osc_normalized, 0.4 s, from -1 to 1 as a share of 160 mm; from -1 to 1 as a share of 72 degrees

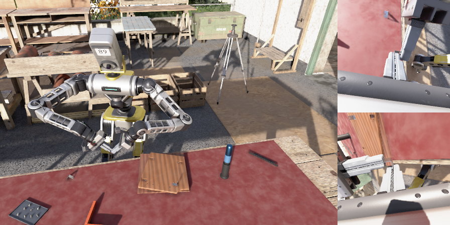R 379 60 126, -13 69 -71, 13 -70 -70, 3. L 401 86 140, 13 -70 -70, -98 -18 0, 0. Base. Camera 1341 496 1005, -84 -10 -53, -12 99 0

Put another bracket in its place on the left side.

[-0.004, 0.002, 0.000, 0.001, -0.002, -0.002, 0.67, 0.000, 0.000, 0.000, 0.000, 0.000, 0.000, 1.00, 0.000, 0.000, 0.000]
